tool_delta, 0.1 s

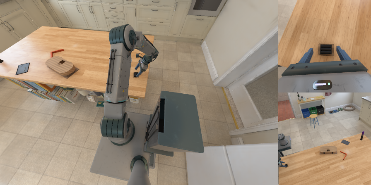R -21 620 608, -56 83 -9, -16 0 99, 81. Base. Head -80 58. Camera 667, 0 85 53, 100 0 0

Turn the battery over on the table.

R491500502494532505500 B500500500 E501500
